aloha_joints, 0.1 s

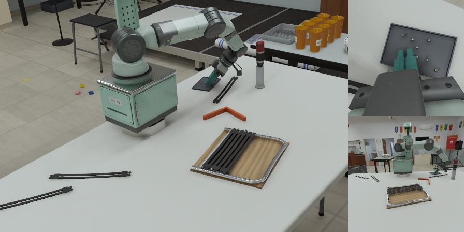R joints -63 83 35 64 -11 70 -133, -13 469 23, -50 -40 -77, -63 78 0, 6. Camera 1361 -1194 1006, -62 63 -47, 74 67 -8
[-1.098, 1.446, 0.619, 1.118, -0.201, 1.220, -2.314, 0.06]

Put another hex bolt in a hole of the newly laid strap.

[-1.060, 1.392, 0.618, 1.205, -0.186, 1.159, -2.270, 0.04]
